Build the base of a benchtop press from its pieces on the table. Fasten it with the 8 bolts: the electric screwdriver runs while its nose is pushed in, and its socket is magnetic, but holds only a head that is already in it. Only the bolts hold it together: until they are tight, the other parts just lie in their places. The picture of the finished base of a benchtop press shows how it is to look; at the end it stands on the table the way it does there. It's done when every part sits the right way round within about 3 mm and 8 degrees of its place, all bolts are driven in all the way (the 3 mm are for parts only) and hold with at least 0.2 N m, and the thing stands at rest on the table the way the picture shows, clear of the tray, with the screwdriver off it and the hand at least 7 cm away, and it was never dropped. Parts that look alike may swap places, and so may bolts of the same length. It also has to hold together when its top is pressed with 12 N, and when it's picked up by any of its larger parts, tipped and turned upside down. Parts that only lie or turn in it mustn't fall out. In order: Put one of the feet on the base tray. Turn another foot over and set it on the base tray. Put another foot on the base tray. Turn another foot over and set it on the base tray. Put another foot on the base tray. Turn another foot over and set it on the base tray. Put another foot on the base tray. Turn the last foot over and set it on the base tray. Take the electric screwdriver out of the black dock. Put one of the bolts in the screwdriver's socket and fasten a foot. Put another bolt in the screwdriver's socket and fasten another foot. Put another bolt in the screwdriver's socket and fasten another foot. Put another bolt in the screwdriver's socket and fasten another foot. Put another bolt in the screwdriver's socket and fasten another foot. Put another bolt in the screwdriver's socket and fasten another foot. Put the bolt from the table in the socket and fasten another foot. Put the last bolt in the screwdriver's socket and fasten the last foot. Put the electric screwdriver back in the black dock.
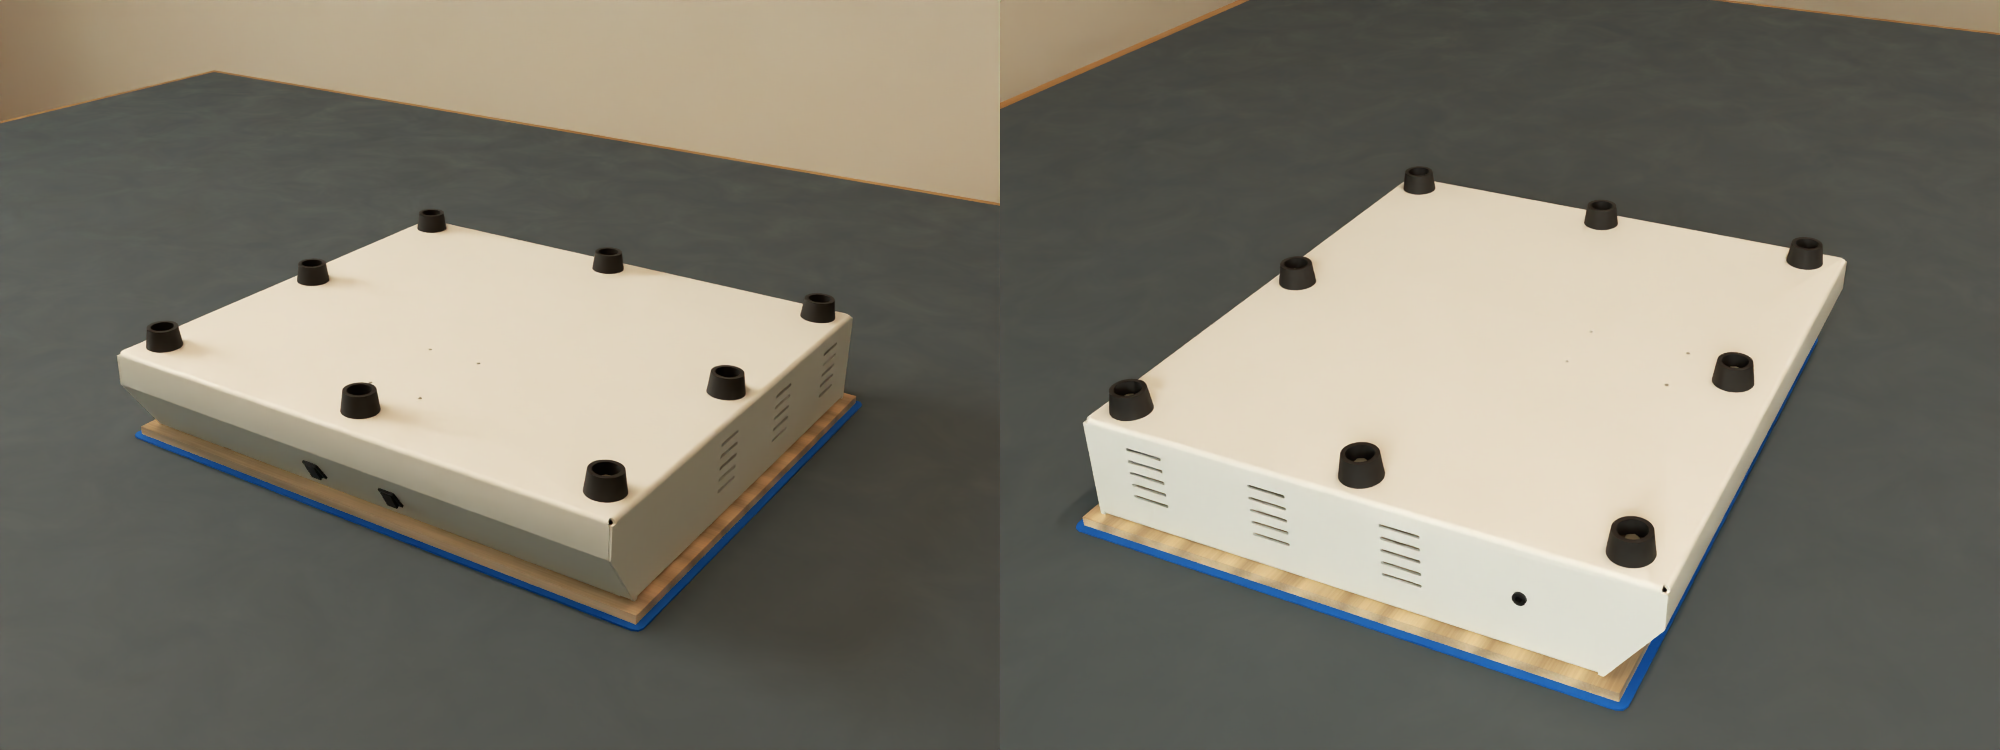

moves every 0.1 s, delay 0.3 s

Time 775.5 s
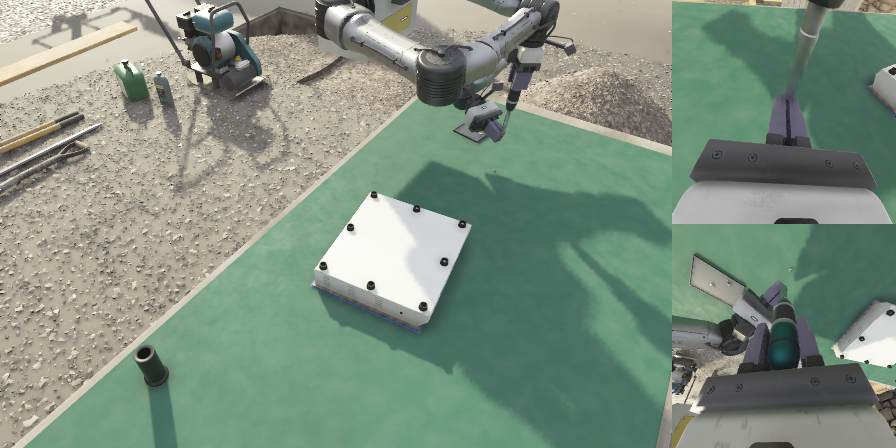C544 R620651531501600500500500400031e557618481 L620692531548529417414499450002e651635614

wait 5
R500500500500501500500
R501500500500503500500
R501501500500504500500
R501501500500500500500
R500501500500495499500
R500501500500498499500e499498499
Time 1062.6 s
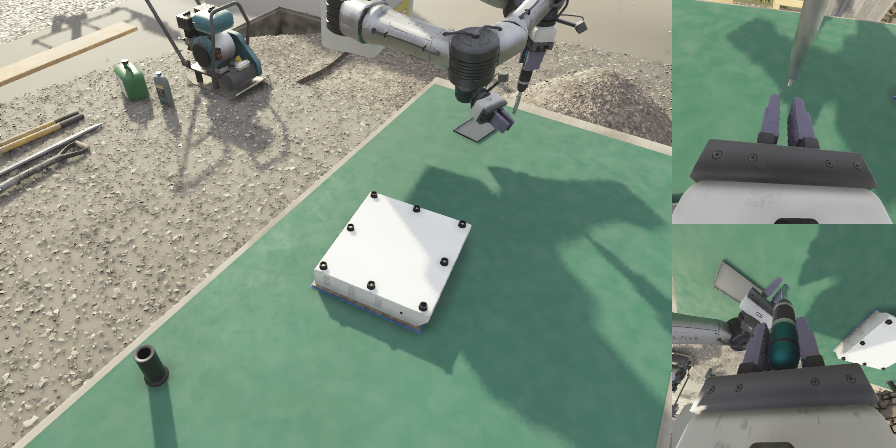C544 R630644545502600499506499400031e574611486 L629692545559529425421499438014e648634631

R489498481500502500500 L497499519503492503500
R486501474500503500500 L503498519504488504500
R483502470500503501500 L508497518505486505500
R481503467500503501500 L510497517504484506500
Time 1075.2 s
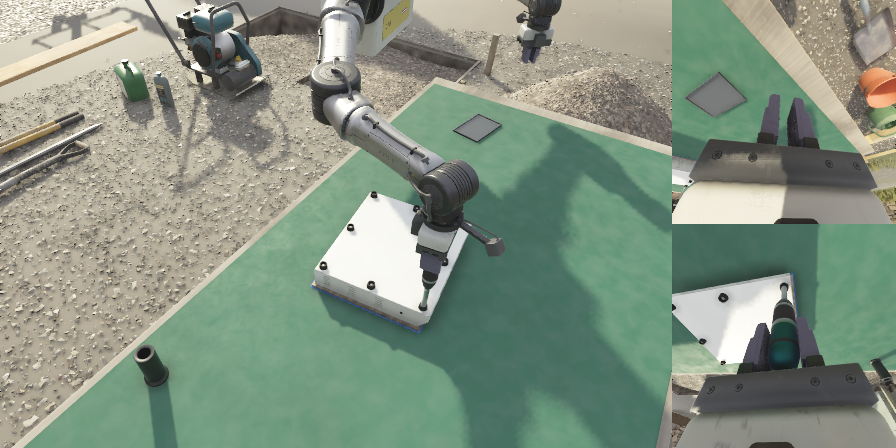C544 R547668392501600499455500411031e501617459 L662678623500600500600500505014e640634702

hold
hold
R500505501
hold
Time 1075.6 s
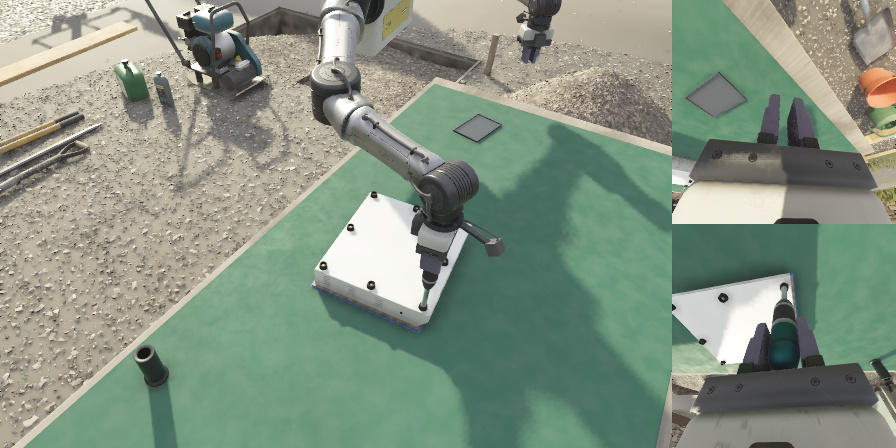C544 R547668392501600499455500411031e501617459 L662678623500600500600500505014e640634702

hold
hold
hold
hold
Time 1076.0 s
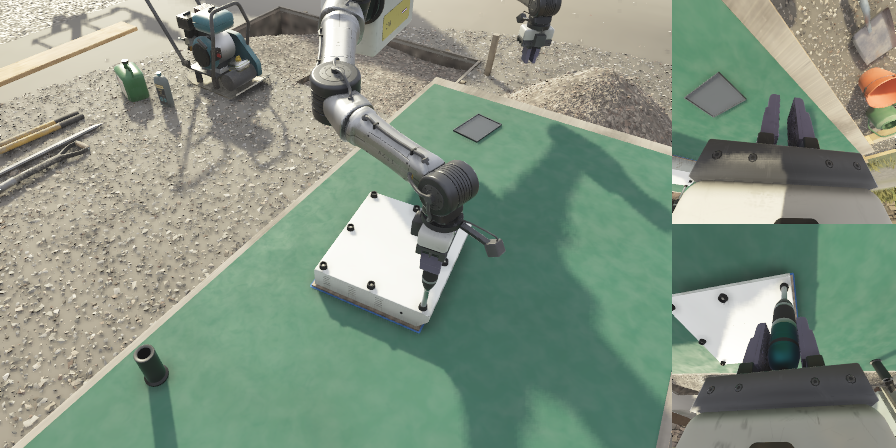C544 R547668392501600499455500411031e501617459 L662678623500600500600500505014e640634702

hold
hold
hold
hold
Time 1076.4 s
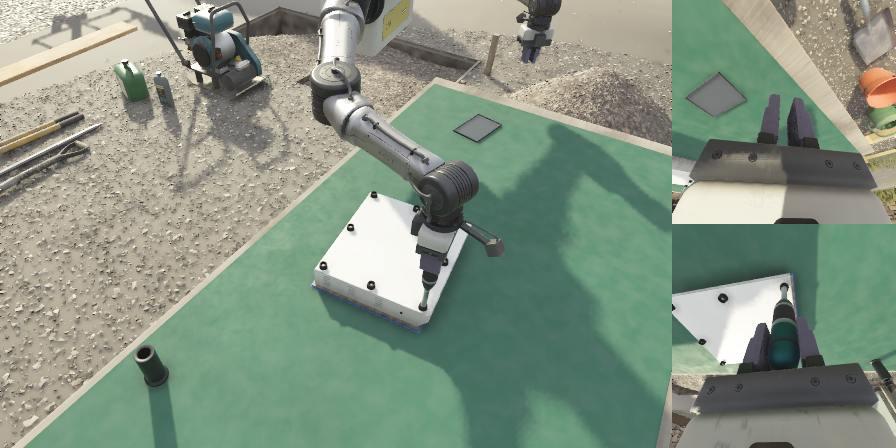C544 R547668392501600499455500411031e501617459 L662678623500600500600500505014e640634702

hold
hold
hold
hold
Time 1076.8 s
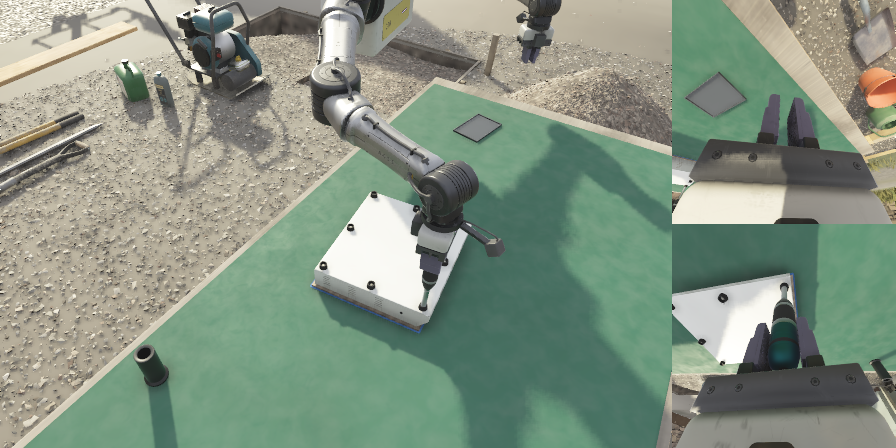C544 R547668392501600499456500410031e501617459 L662678623500600500600500505014e640634702

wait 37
R500503501 L500500501500500500503
R500498501 L499500499501503500500
R501492501 L498499496502506499509
R501485500 L497498492503510499500
R501478501 L496498489504513499507
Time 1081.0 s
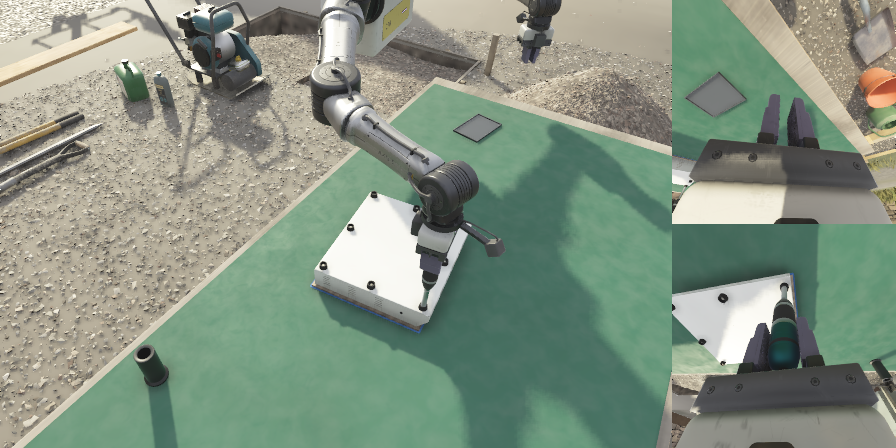C544 R547668392501600499455500411031e501617459 L661678623500600500600500505014e640634702

R505479507501497498500 L495498487505515498500
R510485516500494498500 L494498487505517498507
R516492524501492497500 L494498487505517498500
R519498529502490497500 L495498487505517498506
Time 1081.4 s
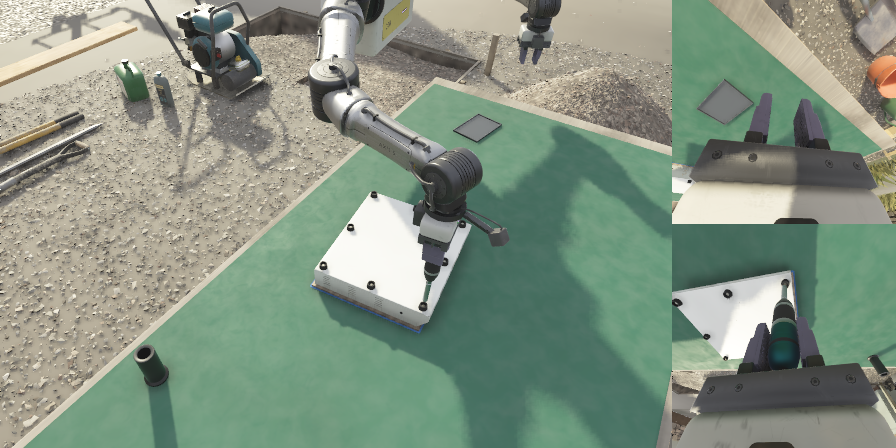C544 R548661392501600499456500410031e500615459 L660677619502600505599499488030e642634698

R521500532503489497500 L495497486506518498500
R521501533503490497500 L495497486505517498506
R522501533503490496500 L495498486505517497500
R521501533503489497500 L495498486505517497503e508491483
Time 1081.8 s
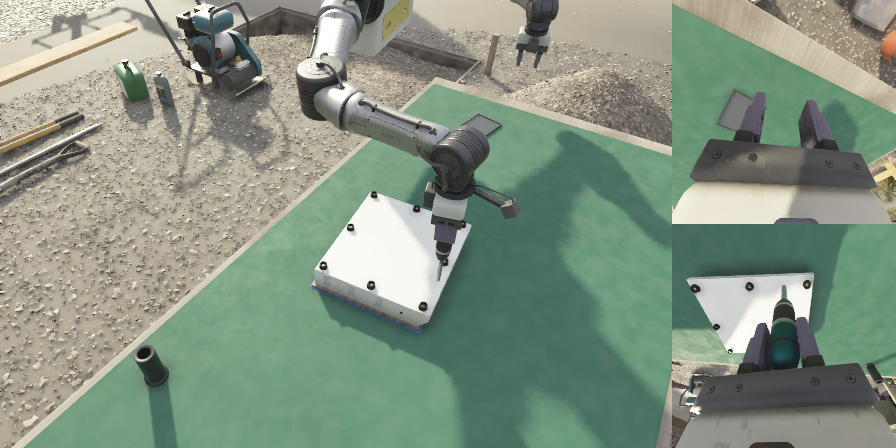C544 R554658404505600501468503405031e494614460 L658676614507599512593498462043e645635690

R521501532504489497500e499498500 L494497485504517497500
R522500532504489497500 L495497485504517496503e507489484
R522500532503490497500 L495497486504517496500
R521501533503490497500 L495497486503517496500
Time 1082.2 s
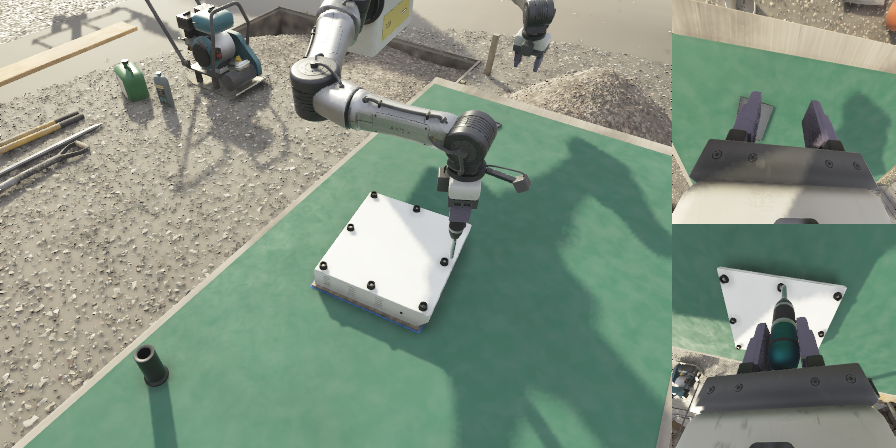C544 R563659419509599507484508402031e491615460 L656675607515597517579498439052e648633682

R521500533504489497500 L495497486503518495500
R521500532504489497500 L495497485503518495500
R521500532503490497500 L495497484502517495500
R522500533503489497500 L495497485502517495500
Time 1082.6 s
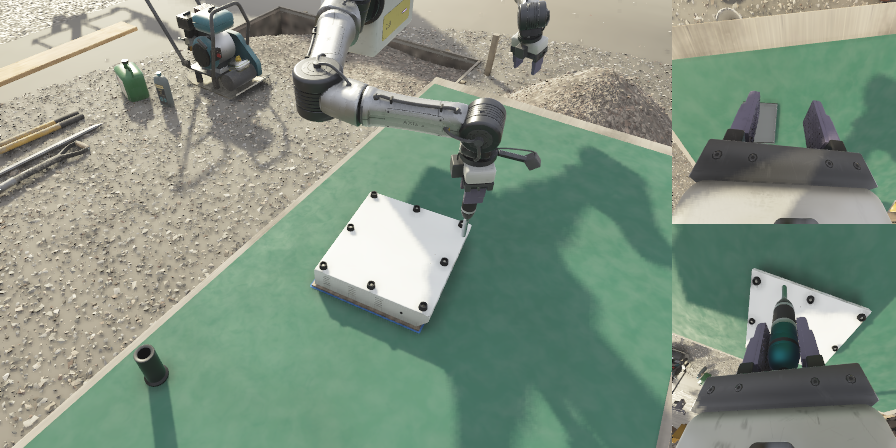C544 R572659433512598514500514401031e492615460 L653674601526595517560498420055e651630675

R522500533504489497500e512501498 L495497485502517495500
R521500532504490497500 L496498485502517495500e503494488
R521500531503490497500 L495497484502517495500
R521501532503489497500 L495496484501518494500
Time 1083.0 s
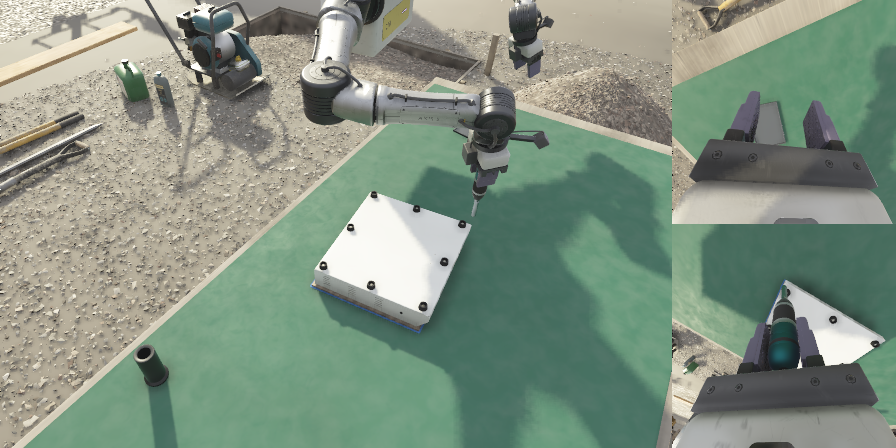C544 R582660448513597521517518403031e496616460 L651672594537592512537497407055e652628669

R521502532504489497500 L494498484500518494500
R520501533504490497500 L494497484500517495500
R519501532503490497500 L494497484500517495500
R520500532503489497500 L494498484499517494500
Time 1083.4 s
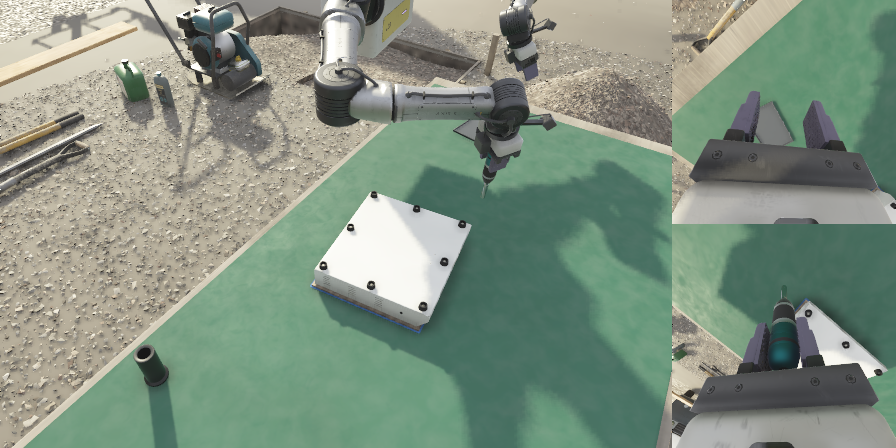C544 R591660462513595528533522408031e502617459 L649671587547588503511498401055e653626664

R521500533504489497500 L494497483498518494500
R521500532504490497500 L494497483498518495500
R520500532503490497500 L494497484498517495500
R520500532503489497500 L494497483498517495500
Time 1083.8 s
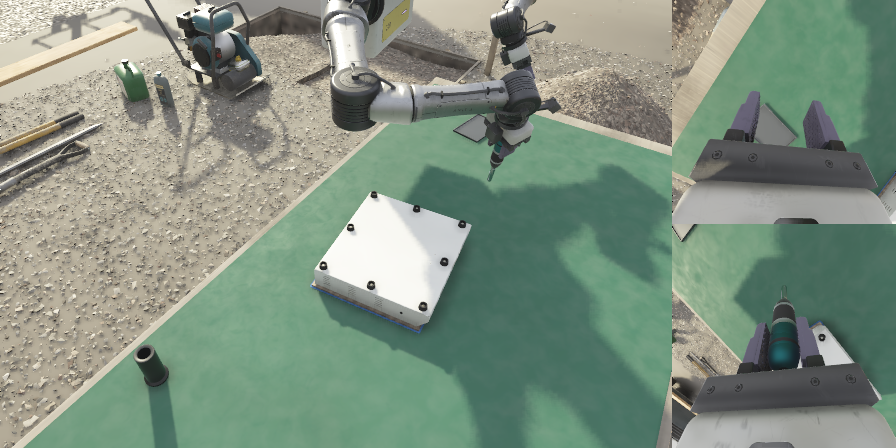C544 R599661477512593534549525416031e511620459 L647670580554584489484498401055e654625661

R520501532503489497500e525504504 L493497483498517495500
R521501532504490497500 L493496484497517495500
R521500532504490497500 L493496484497518495500
R521500533503489497500 L493497484497518496500
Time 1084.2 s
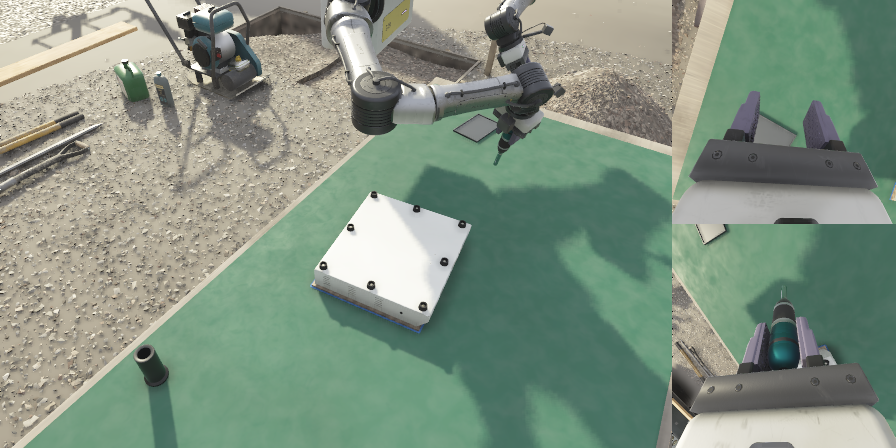C544 R608662491510591541563526427031e521623461 L644668573555579473459498409055e654623659

R521500532503490497500 L493497483496517496500
R521500532504490497500e528504510 L493496483495517496500
R520500531504490497500 L492496484495517497500
R519501531503490497500 L492497484495518497500
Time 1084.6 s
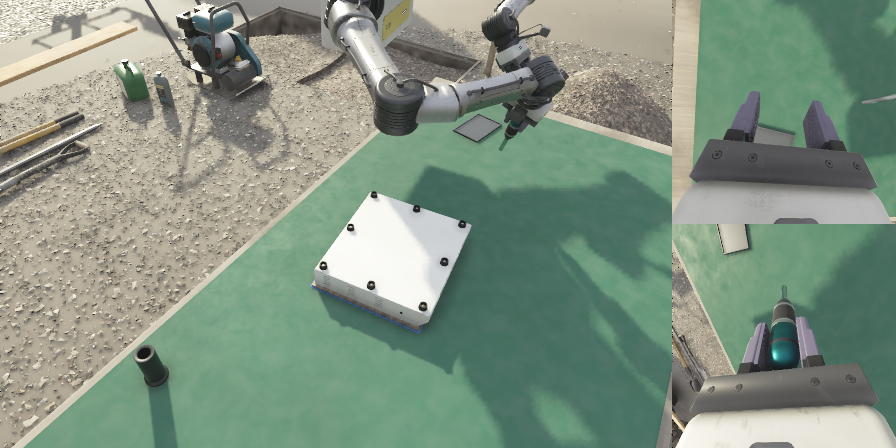C544 R617662506506588547575527439031e533626464 L641667565551574455436498423055e654622659

R518502530503490498500 L492497484495518497500
R517500527503491498500 L492496485495517497500
R514499522503493499500 L493496484495517497500
R510500517502494499500 L492497484495518498500
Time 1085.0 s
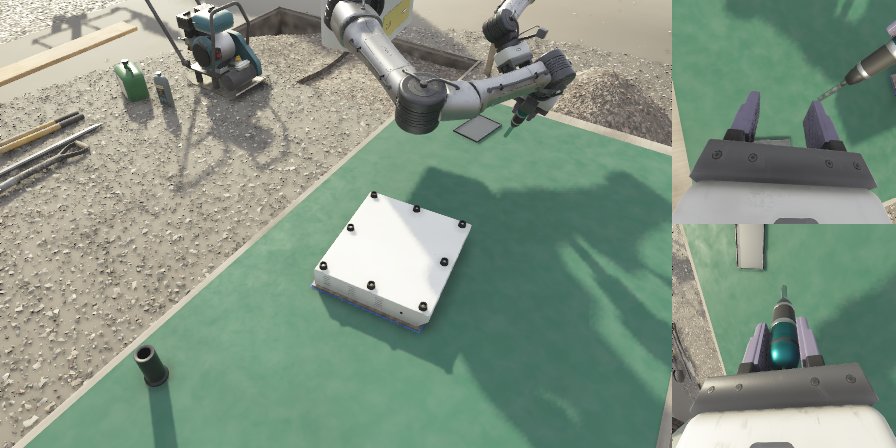C544 R625663520502586552584526453031e545628469 L637666558540567438418497443055e654622659

R507500513502495500500 L491497484495518498500
R505499509 L491497486495516498500
R503499504501499500500 L492497487495514498500
L494497489496512499500
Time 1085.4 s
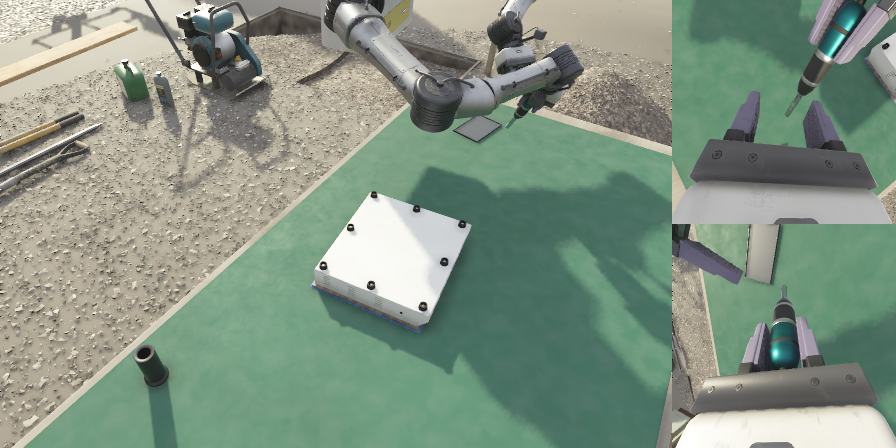C544 R630663529498584555589527463031e555630474 L634664551525561424406498467055e654621660

L496498492497509499500
L497499495498506499500
hold
hold
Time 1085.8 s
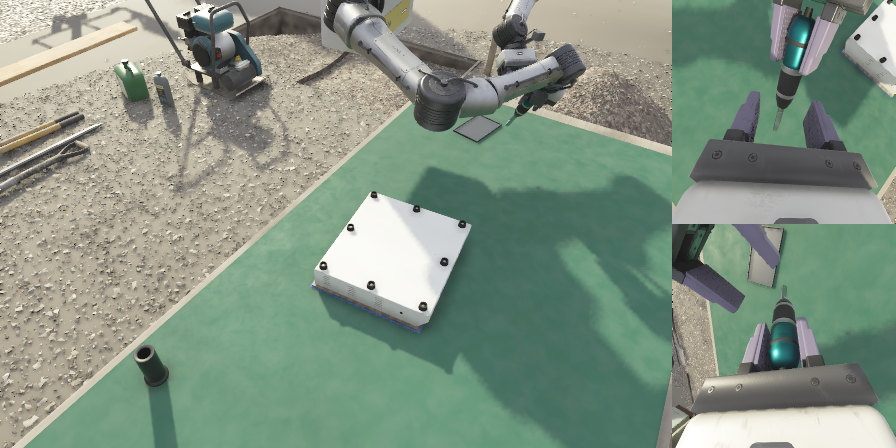C544 R631663531496583556590527465031e557631476 L631663546510555417401499487055e654619659

hold
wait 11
L500503495
L501507489
L501510483
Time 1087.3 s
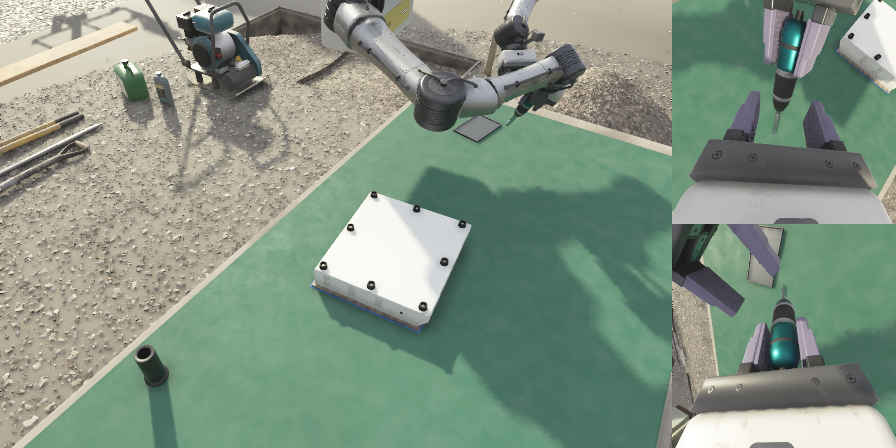C544 R631663531496583556590527465031e557631476 L630663545508554416400500491055e654619658

L501513480
L501513480
L501511483
L501509486
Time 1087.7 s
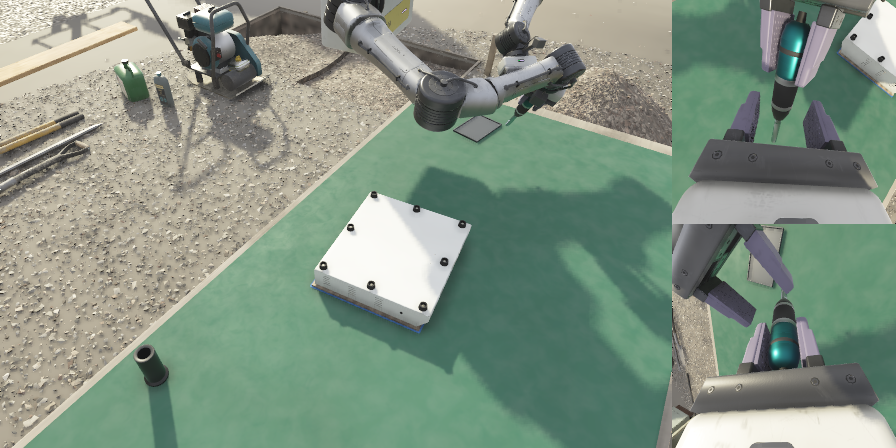C544 R631663531496583556590527465031e557631476 L631666539508554416400500491055e654621654

L501508489
L501505493
hold
hold
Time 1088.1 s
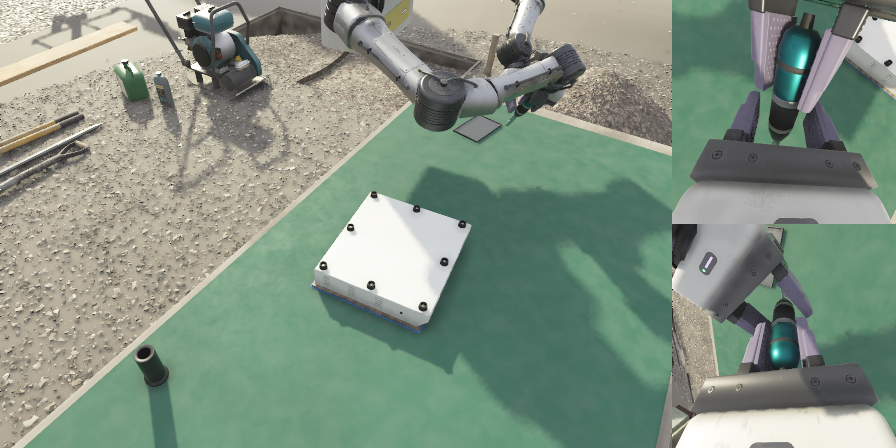C544 R631663531496583556590527465031e557631476 L631671532508554416400500491055e653624646

L500500500500500500460
L500500500500500500460
L500500500500500500460
hold
L500500500500500500460
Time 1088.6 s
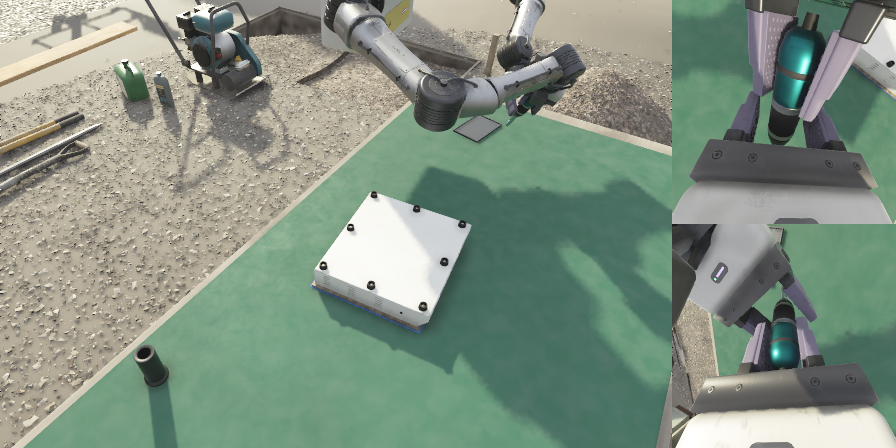C544 R631663531496583556590527465031e557631476 L631672531508554416400500491055e653625645

L500500500500500500461
hold
hold
hold
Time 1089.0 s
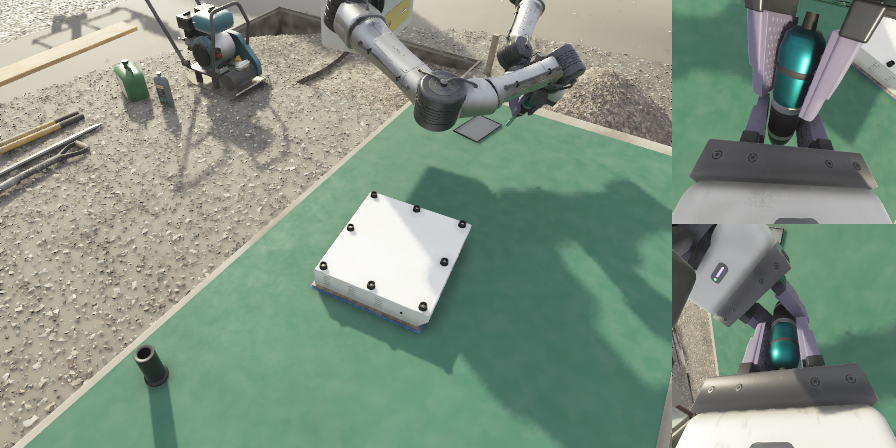C544 R631663531496583556590527465031e557631476 L631672531508554416400500491031e653625645

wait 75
R500500500500500500525
hold
hold
hold
hold
hold
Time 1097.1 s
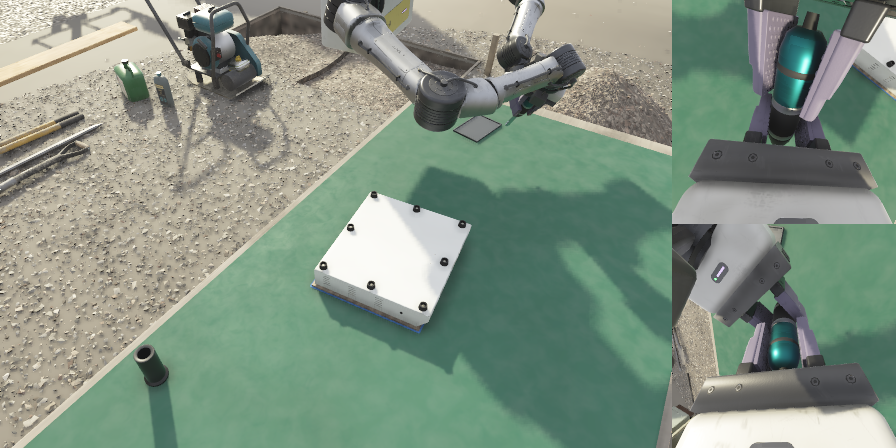C544 R631663531496583556590527465036e557631476 L631672531508554416400500491031e653625645

R501498498
R501492495
R501484490e499488496
R501478485
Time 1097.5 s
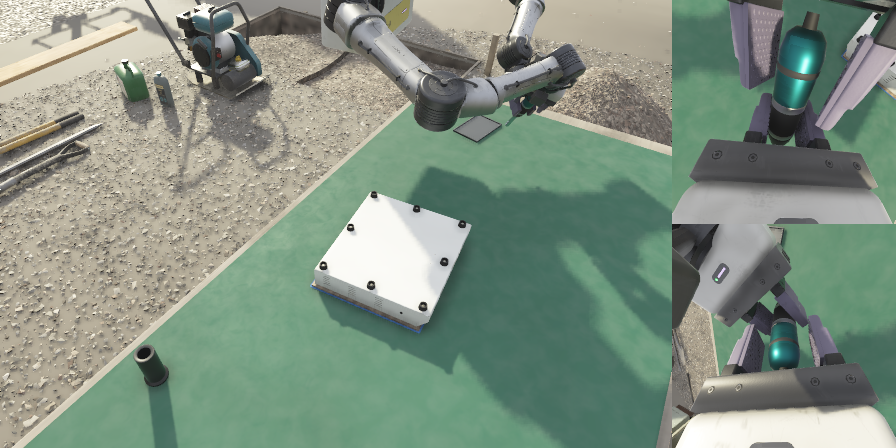C544 R631663531496583556590527465056e557631476 L631672531508554416400500491031e653625645

R501475483
R501475484
R501478486
R500483489 L500499500
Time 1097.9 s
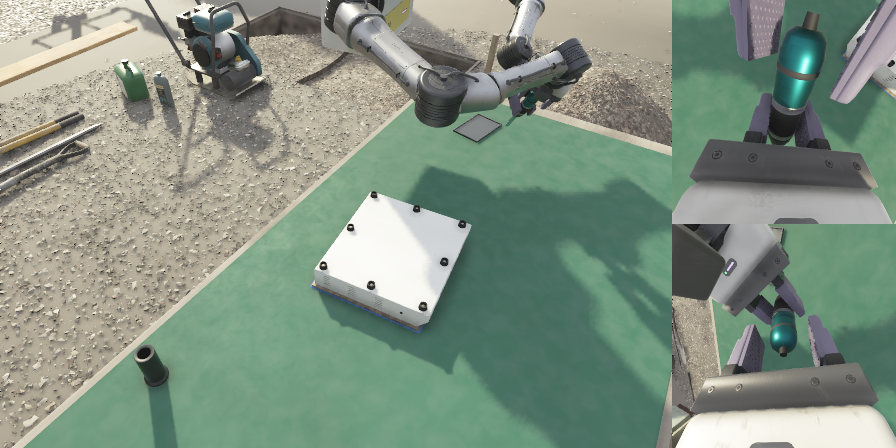C544 R632657527496583556590527465056e557627475 L631672531508554416400500491031e653625645

R500489492 L502498503
L506496509500497500500
L511494517500494500500
L516491526500491500500
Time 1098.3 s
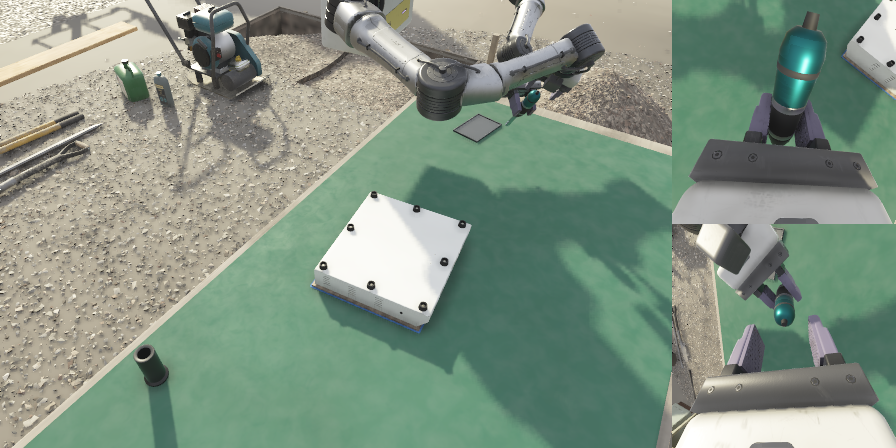C544 R632647521496583556590527465056e556622473 L631672531508554416400500491031e653625645

L521488533499489500500
L525486538499487500500
L527485540500486500500
L527484541500485499500
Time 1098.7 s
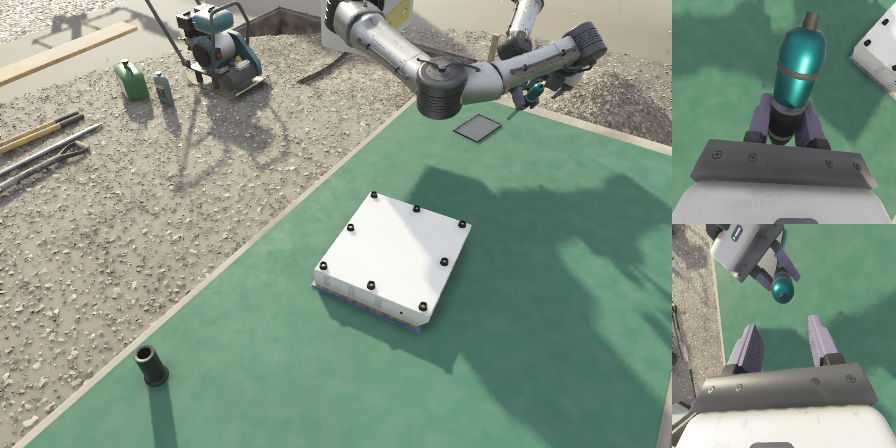C544 R632646520496583556590527465056e556622473 L636669538515554417402500482031e654625652

L527485540499485499500
L527485540499486500500
L526486539500487500500
L523487534500488500500
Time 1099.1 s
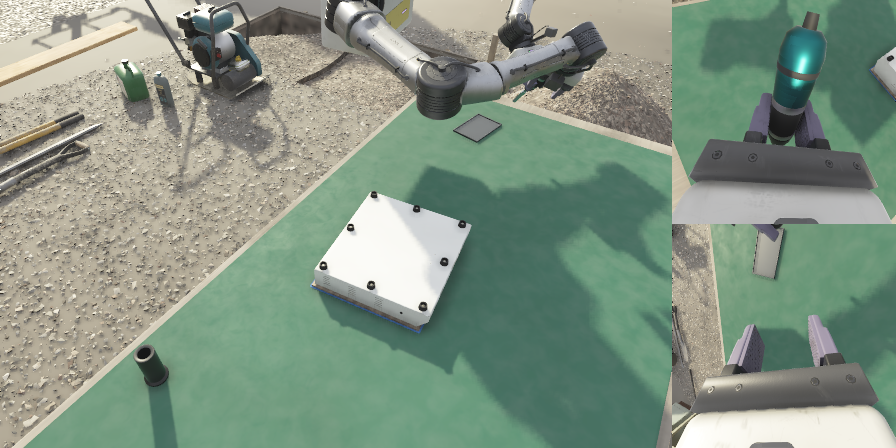C544 R632646520496583556590527465056e556622473 L647663556532553422407500462031e653623670

L518490527500490500500
L512493519500493500500
L508496512500495500500
L504498505
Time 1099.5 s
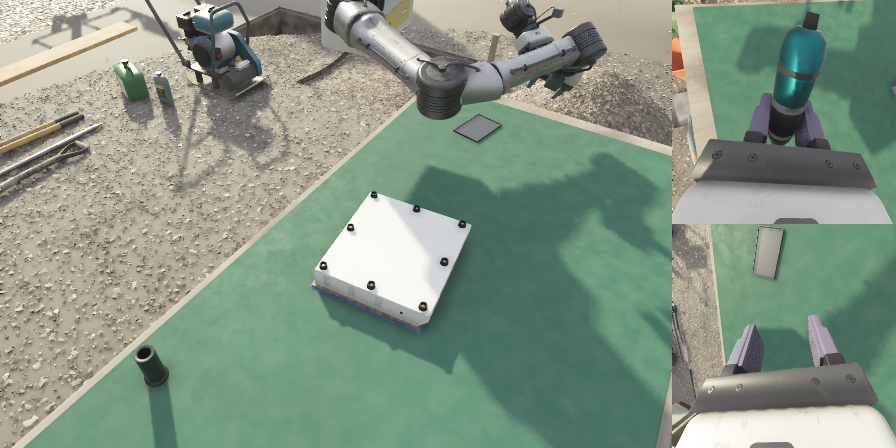C544 R632646520496583556590527465056e556622473 L657657573547553429417499444031e650620685

L501499501
hold
hold
hold
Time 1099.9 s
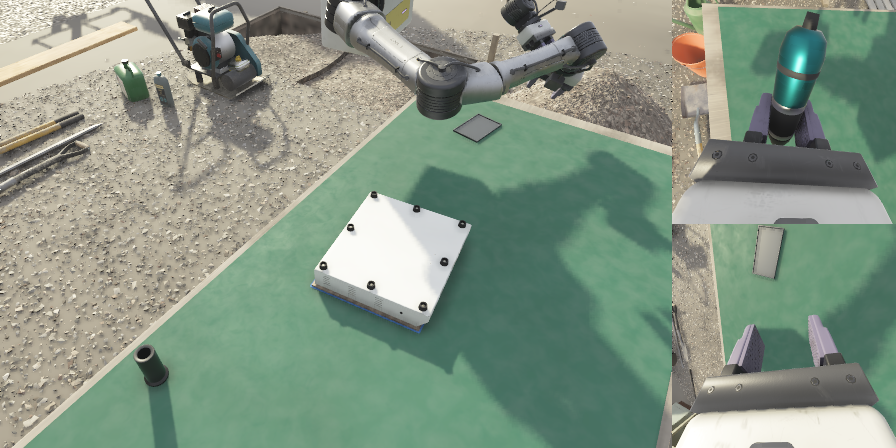C544 R632646520496583556590527465056e556622473 L661655579552553433422499438031e648619690

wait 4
B500500497
B500500493
B500500489
B501500485
B501500481
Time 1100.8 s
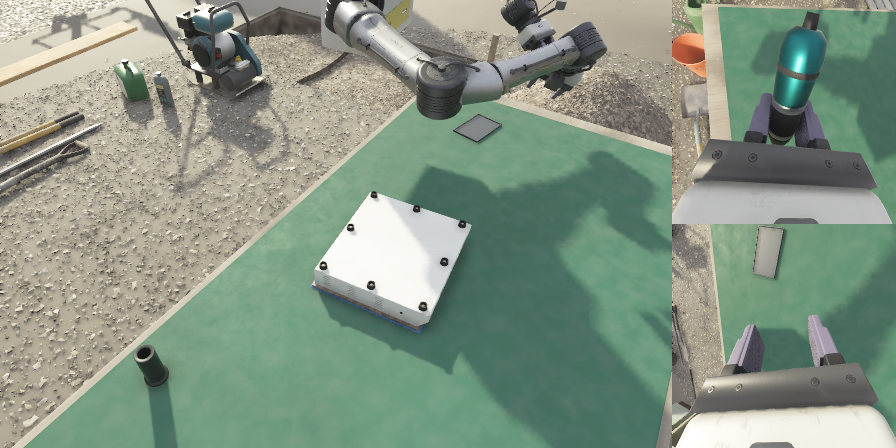C544 R632646520496583556590527465056e556622473 L661655579552553433421499438031e649619690

B501500477
B501500474
B501500470
B501500466
